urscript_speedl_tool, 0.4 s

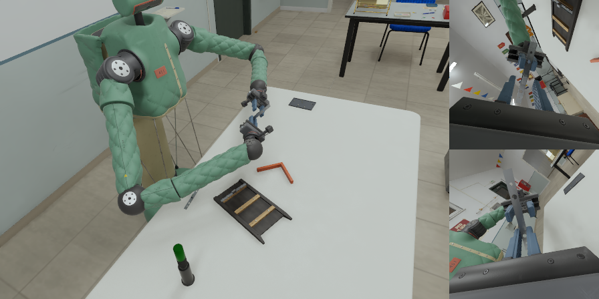R 71 767 1100, 9 0 100, 70 71 -6, 12. L 97 742 1127, -9 2 -100, 70 71 -5, 36. Camera 1011, -5 65 76, 100 8 0

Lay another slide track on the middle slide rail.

speedl(in_tool([0.000, 0.000, 0.000, 0.00, 0.00, 0.00]), a=5) # right
rq_move(255) # right
speedl(in_tool([0.001, -0.001, 0.015, 0.00, 0.01, -0.01]), a=5) # left
rq_move(172) # left
